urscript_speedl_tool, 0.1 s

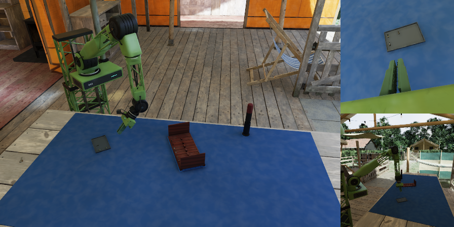R -364 1026 1316, -63 73 -28, -41 0 91, 6. Base. Camera 1097, -2 56 83, 100 3 0

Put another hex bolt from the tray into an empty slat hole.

speedl(in_tool([-0.124, -0.139, -0.148, -0.11, -0.49, 0.06]), a=5)
rq_move(255)
set_base([0.000, 0.000, 0.00])
